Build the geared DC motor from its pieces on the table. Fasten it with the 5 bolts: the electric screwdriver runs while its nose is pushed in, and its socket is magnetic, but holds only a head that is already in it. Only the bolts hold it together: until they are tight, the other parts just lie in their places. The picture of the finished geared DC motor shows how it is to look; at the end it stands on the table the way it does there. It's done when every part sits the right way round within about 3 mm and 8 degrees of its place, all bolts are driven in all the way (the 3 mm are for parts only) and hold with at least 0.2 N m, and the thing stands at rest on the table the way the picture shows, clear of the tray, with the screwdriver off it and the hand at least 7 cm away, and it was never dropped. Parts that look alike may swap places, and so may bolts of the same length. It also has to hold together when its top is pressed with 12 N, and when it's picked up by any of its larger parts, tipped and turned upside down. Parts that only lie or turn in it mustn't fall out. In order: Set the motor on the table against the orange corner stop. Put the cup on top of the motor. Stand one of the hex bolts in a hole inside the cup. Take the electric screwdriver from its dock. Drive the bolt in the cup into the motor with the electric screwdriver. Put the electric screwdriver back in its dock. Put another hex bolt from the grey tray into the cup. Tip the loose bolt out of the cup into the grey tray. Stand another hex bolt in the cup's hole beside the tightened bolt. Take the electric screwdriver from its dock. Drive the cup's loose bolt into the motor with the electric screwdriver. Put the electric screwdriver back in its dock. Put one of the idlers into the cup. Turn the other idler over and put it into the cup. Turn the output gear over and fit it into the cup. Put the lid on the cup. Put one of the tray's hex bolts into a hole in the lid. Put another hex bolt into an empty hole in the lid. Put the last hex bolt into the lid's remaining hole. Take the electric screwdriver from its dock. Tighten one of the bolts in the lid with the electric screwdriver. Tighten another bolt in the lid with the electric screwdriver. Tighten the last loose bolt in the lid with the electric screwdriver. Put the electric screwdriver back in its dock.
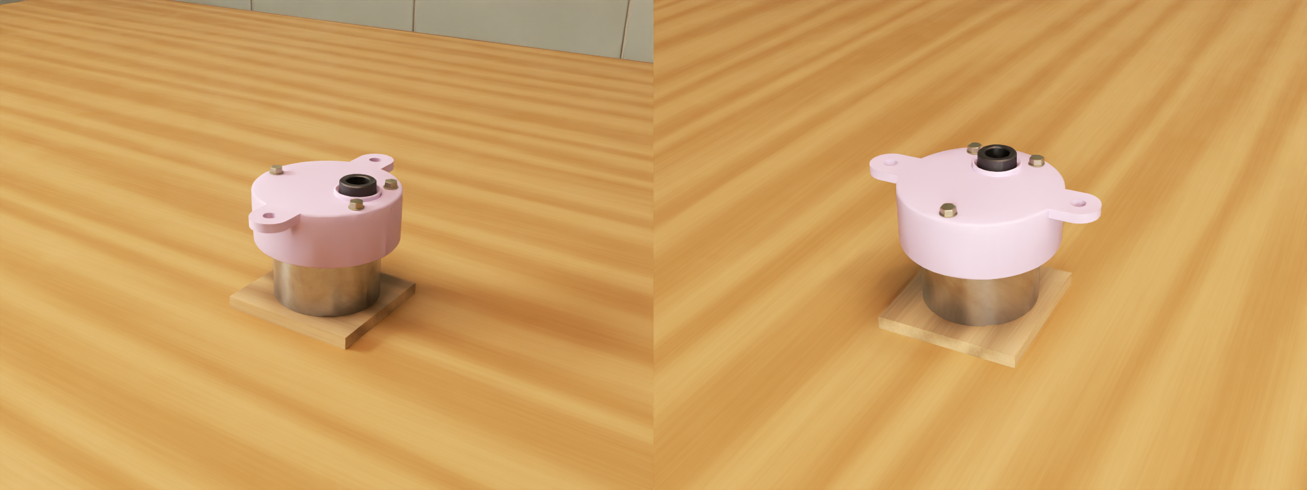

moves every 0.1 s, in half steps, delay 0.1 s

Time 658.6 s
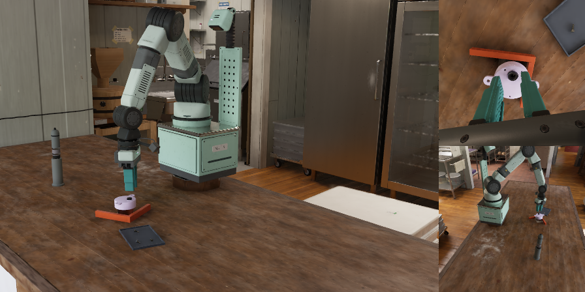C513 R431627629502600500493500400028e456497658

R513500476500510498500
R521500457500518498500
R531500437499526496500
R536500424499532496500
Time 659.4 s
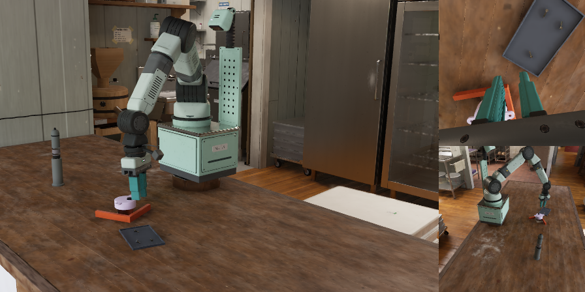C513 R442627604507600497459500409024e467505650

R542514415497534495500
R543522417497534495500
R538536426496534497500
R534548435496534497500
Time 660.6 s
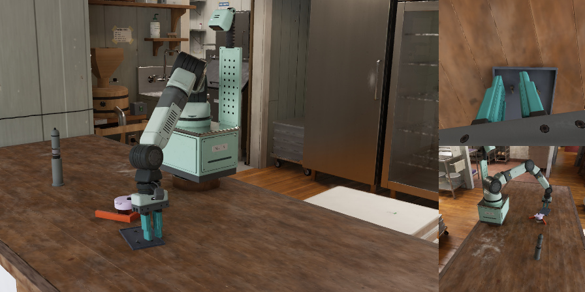C513 R455647577508599488420500440024e477533637

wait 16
R500500500500500500489
R502500502500502500500
R502502502500504500500
R502504500500506500500
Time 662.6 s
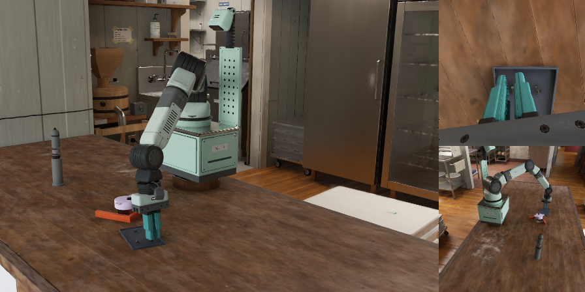C513 R456647578508599488420500440013e477533637

R500506500500506500500
R500506500500504500500
hold
R500502500500502500500
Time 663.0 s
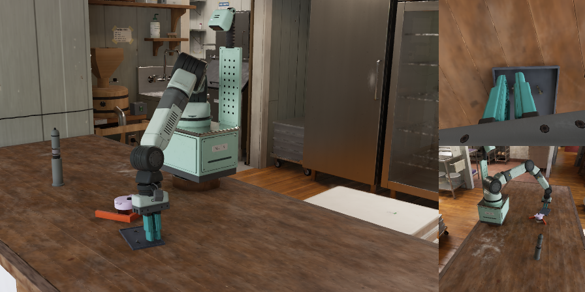C513 R456648578508599488418500443013e477533637

hold
R502500500
hold
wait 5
R498504500
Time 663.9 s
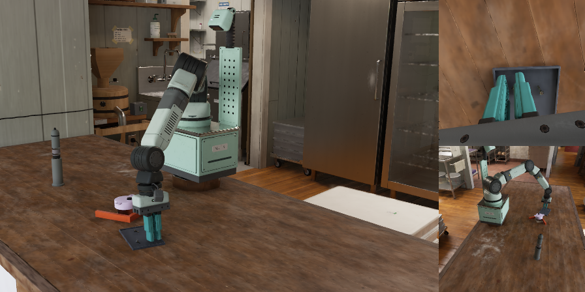C513 R456648578508599488417500444013e478534637

R498506500
R500506500
R502506500
R500506500
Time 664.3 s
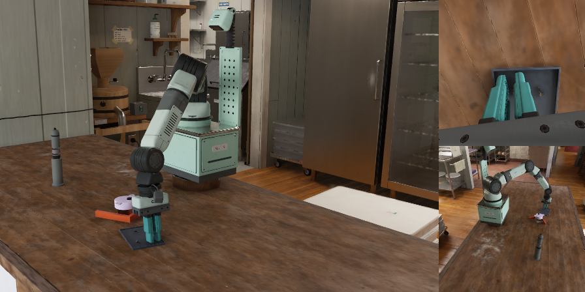C513 R456649577508599488417500444013e477534637

R500506500
R500506500
R500506500
R500500500
hold
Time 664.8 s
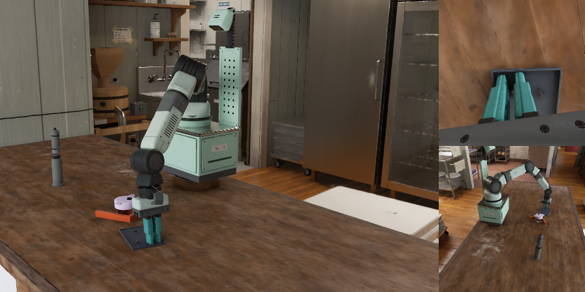C513 R456650577508599488417500444013e477535637

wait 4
R500500500500500500496
hold
hold
R500500500500500500497
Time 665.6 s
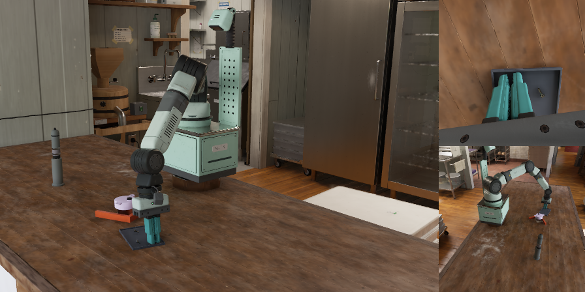C513 R456650577508599488417500444007e477535637

hold
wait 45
R500498500
R500492500
R498480498496498497500
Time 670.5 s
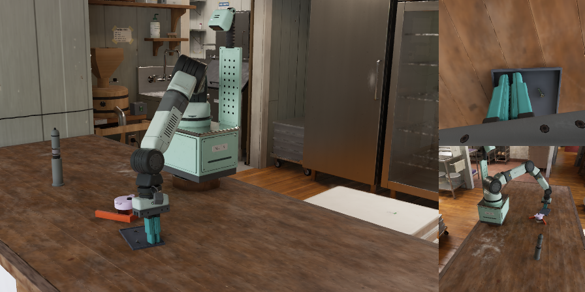C513 R456650577508599488417500444006e477535637

R493462496487496491500
R477448493480494486500
R453444490473492480500
R434448495468490475500
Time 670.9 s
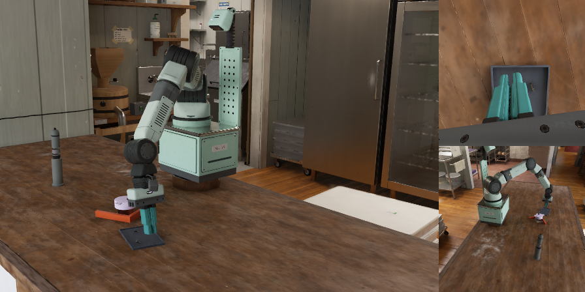C513 R454643577513597481419500442006e471527639

R423452505467490473500
R427458518469488473500
R428462530469488473500
R434466542469490473500
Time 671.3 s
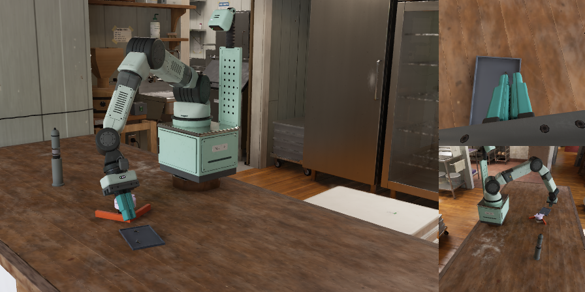C513 R437632579534585460424500435006e442520648

R437468557469490471500
R450470565470488469500
R453472572470488469500e410520569
R462474576471488470500
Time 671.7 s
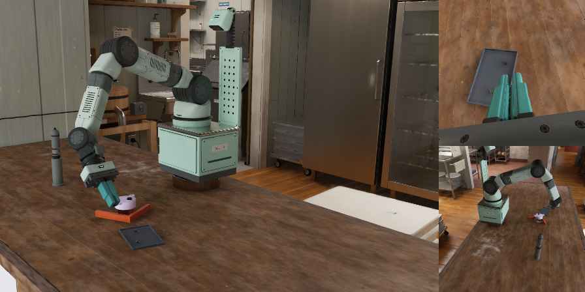C513 R425625591553565446429499429006e417521663

R466478579472490468500
R469484580472490468500
R473490580474488468500
R481500574477488471500
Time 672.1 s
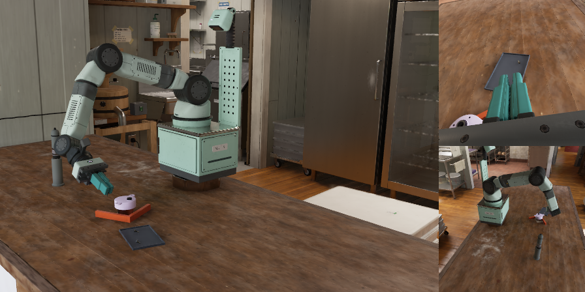C513 R418621607569539439434499425006e402527677

R485518562479490473500
R491528543484492478500
R496530522491496486500
R498524508495498493500
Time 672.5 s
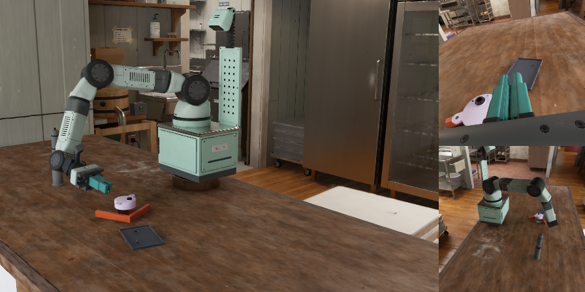C513 R415624619578518440439499421006e393541686

R500514502
R500506500
hold
hold
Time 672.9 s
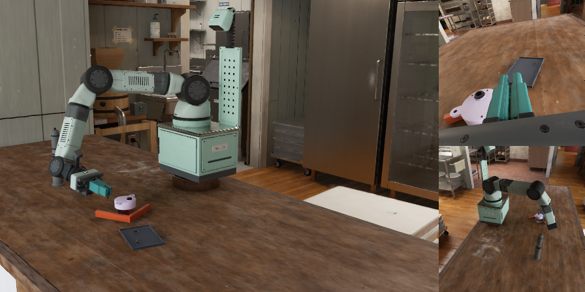C513 R415627619579516440440499420006e392547686

hold
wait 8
R504500503
R513498507
R529496518
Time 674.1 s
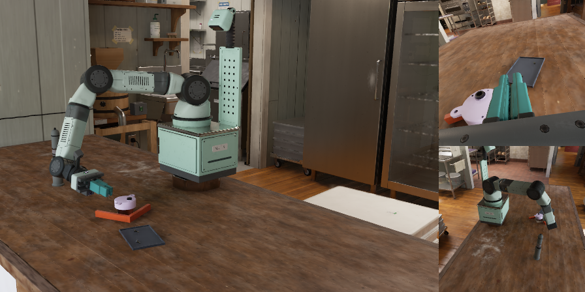C513 R416627619579516440440500420006e392546686

R545492528
R561490539
R567494542
R559506539
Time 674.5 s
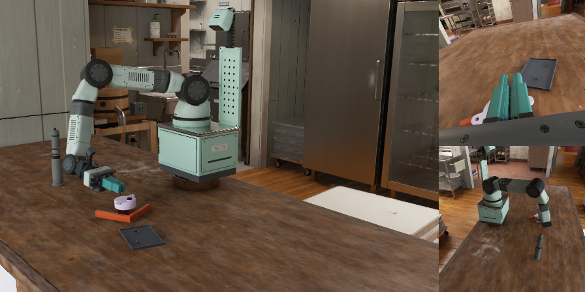C513 R424626624578516440439499421006e392541689

R541518527
R522522513
R509520506
R502512500500498500500
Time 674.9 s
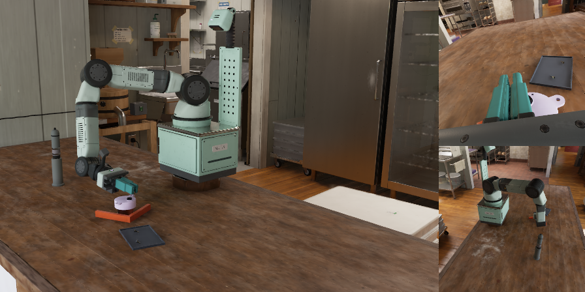C513 R434628630578516440439499421006e391542691

R500506500
hold
hold
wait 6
R500504500
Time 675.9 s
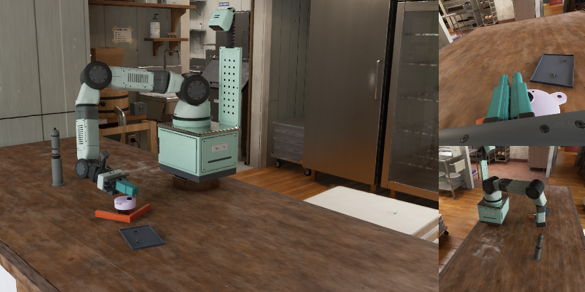C513 R434630630579516441440499420006e391543690

R500508500
R500510500
hold
hold
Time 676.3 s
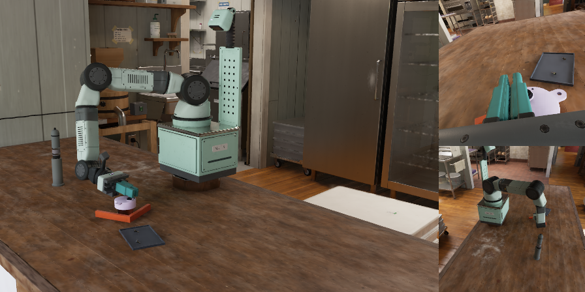C513 R434632630579516441440499420006e391545690

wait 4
R502500500500500500505
hold
hold
hold
R500498500
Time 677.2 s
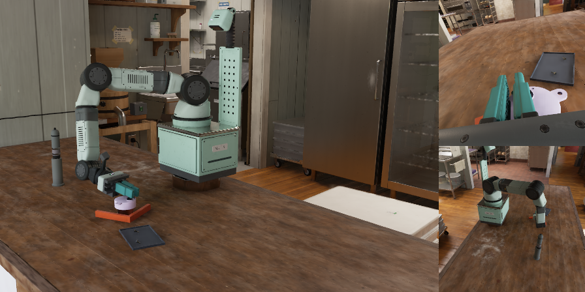C513 R434632630579516441440499420011e391545690

R498496500
R496490499
R496480497
R491472494
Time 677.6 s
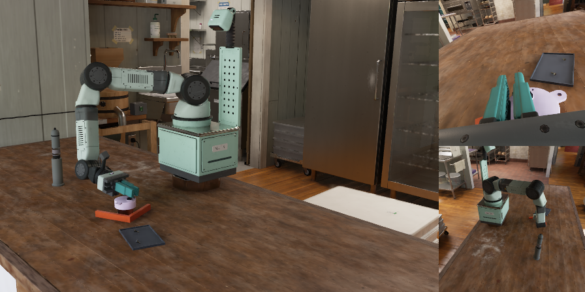C513 R434631630579516441440499420011e391544690

R477474485
R464484478
R460494474
R460500474
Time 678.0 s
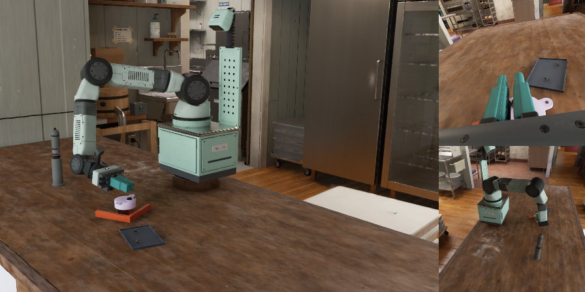C513 R429626628579516441440499420011e392540690

R459504473
R459506473
R462506476
R469506481
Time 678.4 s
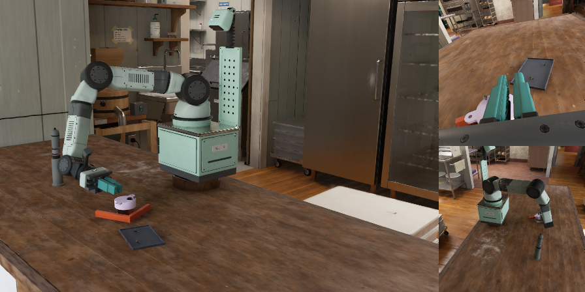C513 R421626622579516441440499420011e392544688

R478504487500502500500
R486502491
R493500494
hold
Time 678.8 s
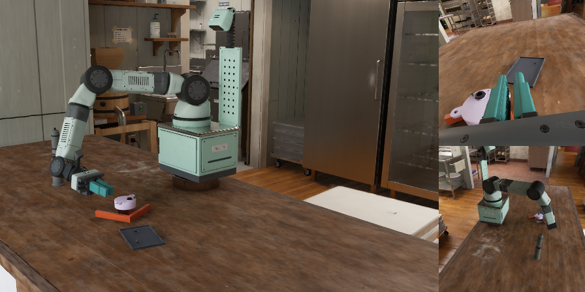C513 R416627619579516440440500420011e392547687

R500500500
hold
hold
hold
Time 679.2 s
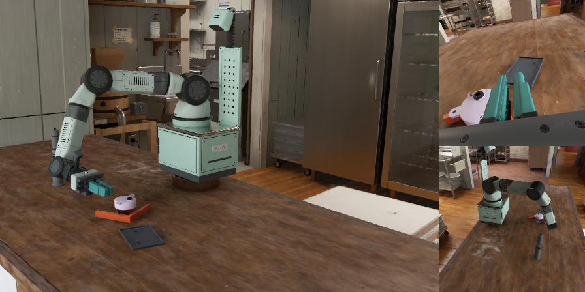C513 R415627619579516440440499420011e392547687

hold
hold
hold
hold
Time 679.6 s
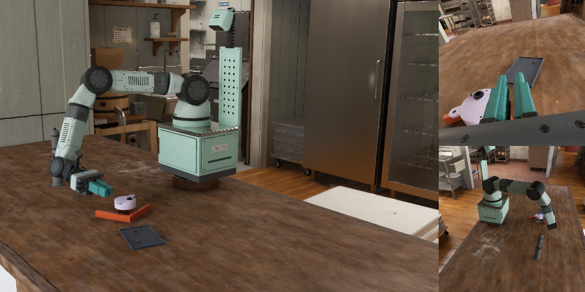C513 R415627619579516440440499420011e392547687

hold
hold
hold
hold
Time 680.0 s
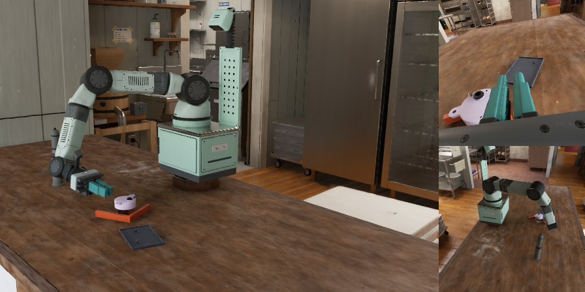C513 R415627619579516440440499420011e392547687

hold
hold
hold
hold
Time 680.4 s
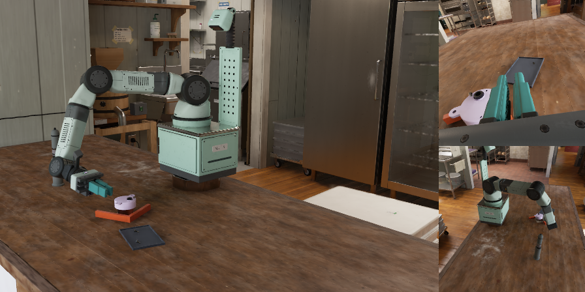C513 R415627619579516440440499420011e392547687

hold
hold
hold
hold
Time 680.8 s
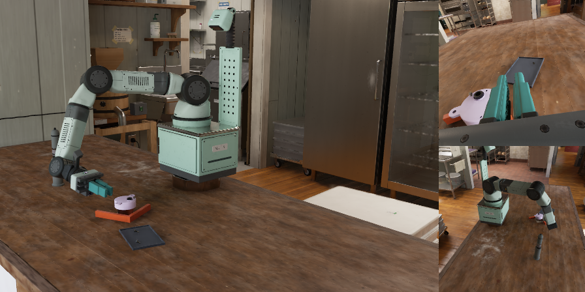C513 R415627619579516440440499420011e392547687

hold
hold
hold
hold
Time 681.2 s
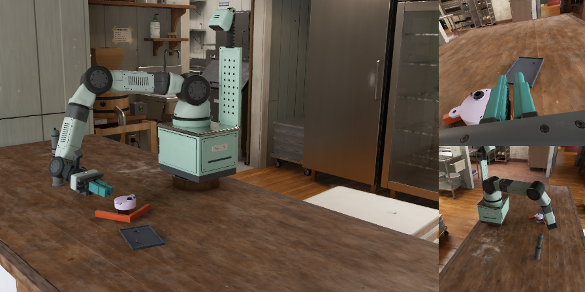C513 R415627619579516440440499420011e392547687

hold
hold
hold
hold
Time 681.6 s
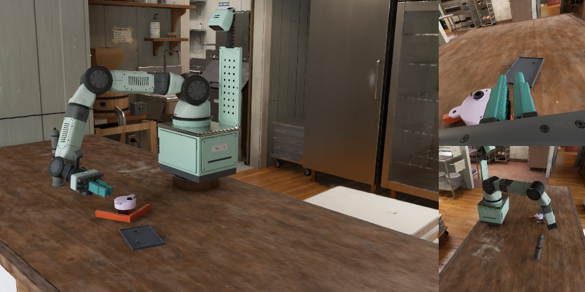C513 R415627619579516440440499420011e392547687

hold
hold
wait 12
R500500500500500500513
R500500498
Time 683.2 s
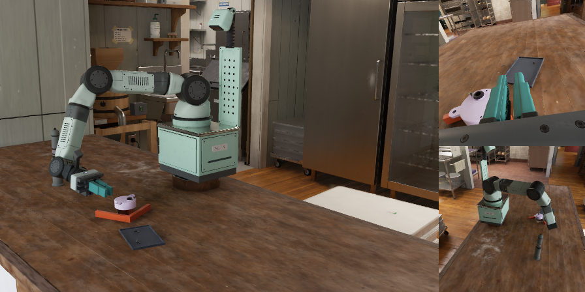C513 R415627619579516440440499420011e392547687

R503502495504498503500
R513506488510496512500
R524510480516494524500
R531514476524492533500
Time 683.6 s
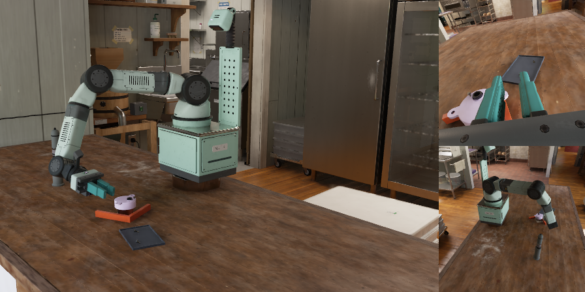C513 R416628618579520442441500420024e393545685

R532516474530490543500
R527516479529484547500
R526516483525476546500
R520512490520466541500
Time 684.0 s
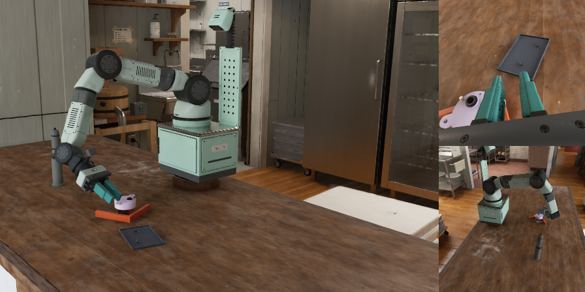C513 R423631613573552455447500415024e403531674

R518508493515456536500
R513508495510450531500
R513508497507446528500
R509508498505446526500
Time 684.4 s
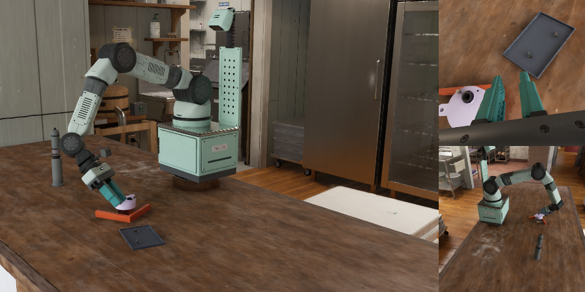C513 R427633611565574482475499403024e417525661

R507506495501444525500
R507506495499442524500
R507504497498444522500
R505504497494444519500
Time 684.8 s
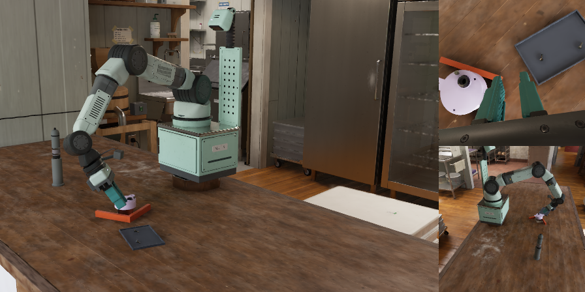C513 R428635610552585507515499401024e428526653

R503504496492444519500
R506504493490442518500
R506502493491442516500
R504504493491442513500
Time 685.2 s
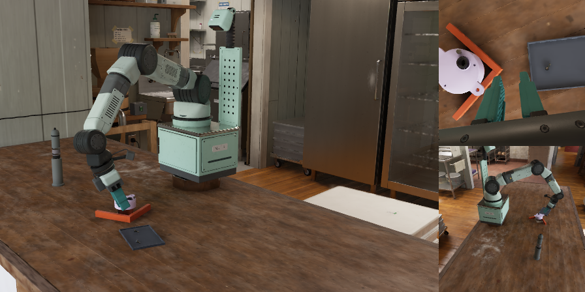C513 R429635609534592521554499416024e436524649

R504504491490440510500
R504504491488442510500
R504504493488444508500
R504504491487442505500
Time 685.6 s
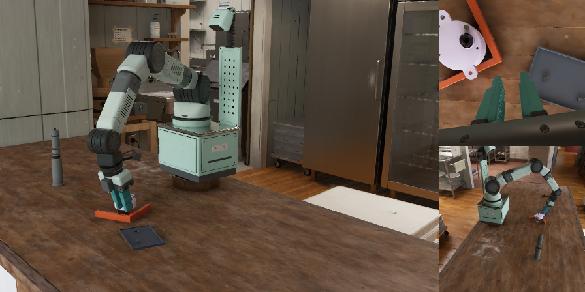C513 R430636608518595524581499442024e443522647

R504504491489442504500
R506504489489440504500
R509506487489440502500
R506506489490442500500
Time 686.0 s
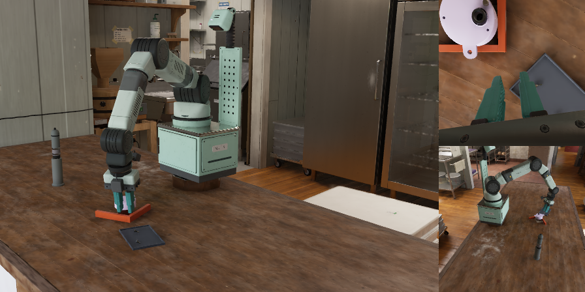C513 R431637605503598520599500487024e446520647

R508506489492442500500
R508504489494442499500
R511506488498440500500
R506508489500440500500
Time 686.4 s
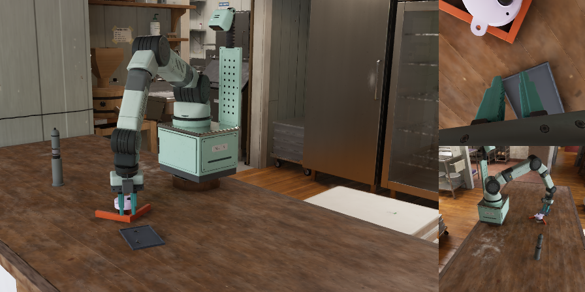C513 R432638603496599514597500524024e446518647

R511510488500438500500
R508510489500440500500
R508510489500440500500
R506512491500442500500
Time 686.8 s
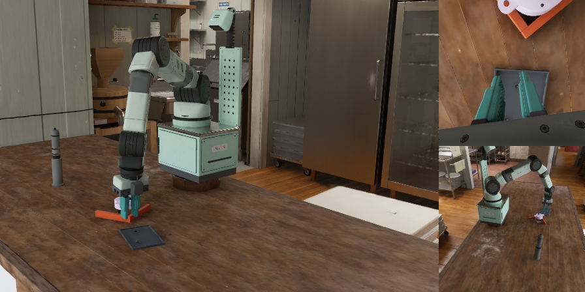C513 R435640600491599510574500568024e446520647

R508516491500444500500
R508518491500448500500
R506518493498454500500
R503516495498466500500
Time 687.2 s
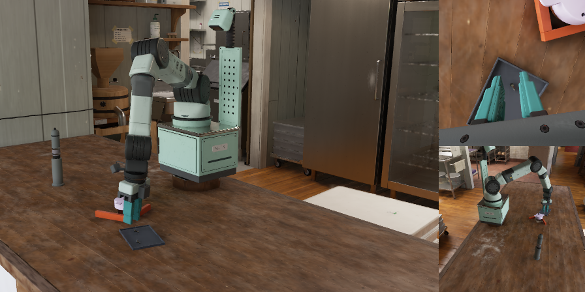C513 R436643599487599506540500591024e446521646

R500516498500478500500
R500514500500490500500
R500508500500496500500
R500504500
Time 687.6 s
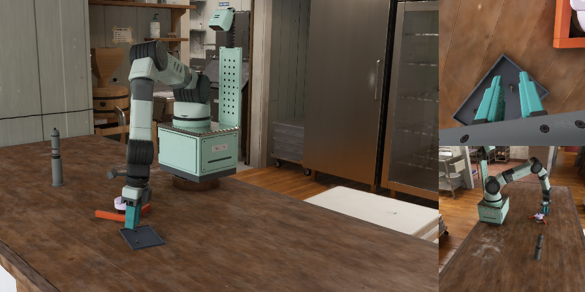C513 R436647598487599503523500597024e445523645

hold
hold
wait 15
R500500500500500500489
hold
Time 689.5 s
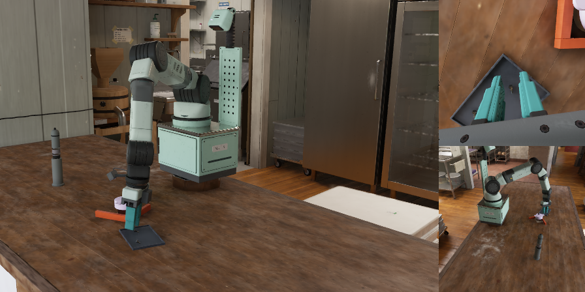C513 R436647598487599503523500597024e445524645

R498502498500498500500
R497504495500496500500
R497506495500496500500
R499504496500496500500
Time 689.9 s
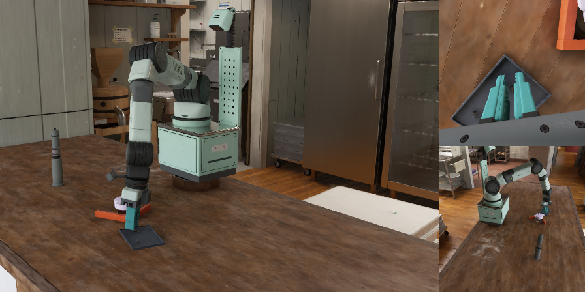C513 R436648597487599503521500598013e444524645

R500502498
hold
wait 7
R500502500
R500504500
